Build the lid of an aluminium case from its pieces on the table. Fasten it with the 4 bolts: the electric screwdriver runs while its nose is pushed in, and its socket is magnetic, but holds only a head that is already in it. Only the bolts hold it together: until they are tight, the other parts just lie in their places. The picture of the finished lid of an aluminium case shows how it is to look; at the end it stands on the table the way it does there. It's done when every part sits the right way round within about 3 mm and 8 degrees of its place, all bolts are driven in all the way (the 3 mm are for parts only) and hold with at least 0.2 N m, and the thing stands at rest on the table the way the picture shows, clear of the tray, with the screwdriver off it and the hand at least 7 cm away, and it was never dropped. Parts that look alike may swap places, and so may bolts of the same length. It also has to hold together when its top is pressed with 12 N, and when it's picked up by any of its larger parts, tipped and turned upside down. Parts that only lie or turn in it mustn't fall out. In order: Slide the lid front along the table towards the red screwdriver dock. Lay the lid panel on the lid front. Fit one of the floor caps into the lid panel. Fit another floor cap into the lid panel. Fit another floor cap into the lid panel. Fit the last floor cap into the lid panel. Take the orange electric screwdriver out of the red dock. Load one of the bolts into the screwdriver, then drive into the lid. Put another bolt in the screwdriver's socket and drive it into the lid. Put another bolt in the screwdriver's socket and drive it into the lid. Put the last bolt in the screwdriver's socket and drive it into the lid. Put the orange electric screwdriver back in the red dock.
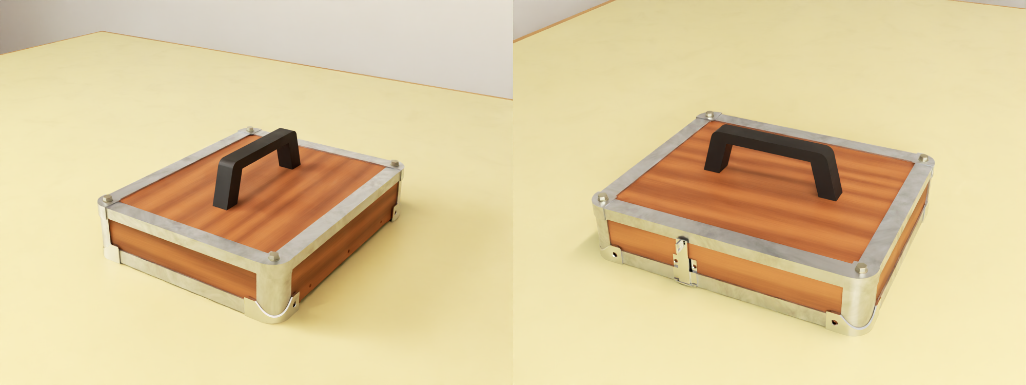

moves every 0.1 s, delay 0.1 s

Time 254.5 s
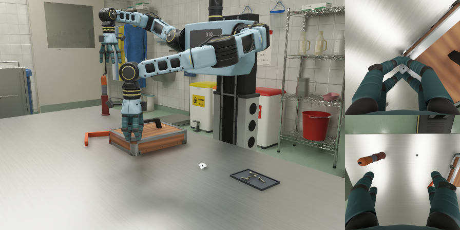C512 R422511641500600499563499422112t519434631i519566631m481566631r481434631e472461698 L464571502500600500518500598000t519504631i519493631m481494631r481505631e539500500

Lt500505500i500495500m500495500r500505500
Lt500515500i500486500m500486500r500514500
Lt500525500i500475500m500475500r500525500
Lt500522500i500479500
Lm500486500
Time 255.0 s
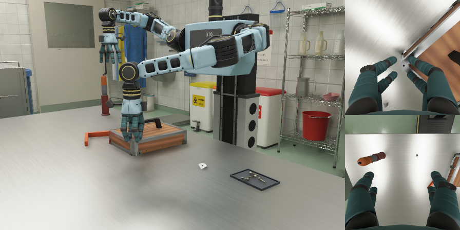C512 R422511641500600499563499422112t519434631i519566631m481566631r481434631e472461698 L464571502500600500518500598039t519528631i519473631m481473631r481527631e539500500

hold
hold
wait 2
L499500501504500500500
L495502503510501499500
L491503504515501498500
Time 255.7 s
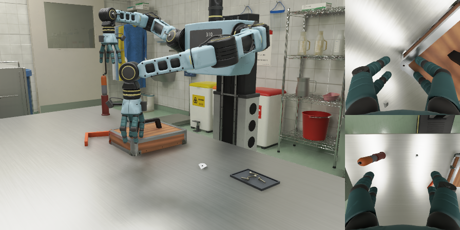C512 R422511641500600499563499422112t519434631i519566631m481566631r481434631e472461698 L463571503500600502518498598049t519533631i519467631m481467631r481533631e538500501

L490503505517500498500
L493503506513500499500
L498503507508500500500
L501502506503500500500
L502500505
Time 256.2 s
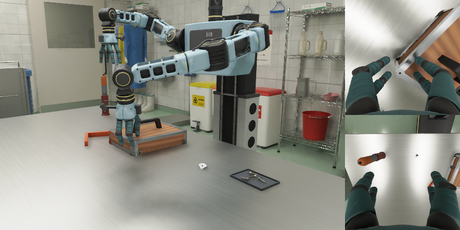C512 R422511641500600499563499422112t519434631i519566631m481566631r481434631e472461698 L460572505503598521518479596049t519533631i519467631m481467631r481533631e533503507

L502500505
L501500505
L501500504
L502500504
L502500500
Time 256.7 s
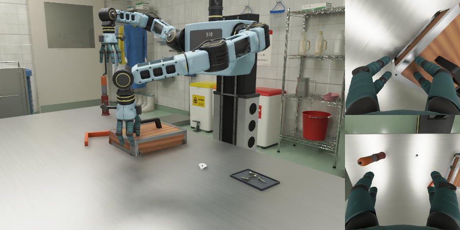C512 R422511641500600499563499422112t519434631i519566631m481566631r481434631e472461698 L460573507503598521518479596049t519533631i519467631m481467631r481533631e533503507

L501499496
L500497494
L500494493
L501490495
L502487496
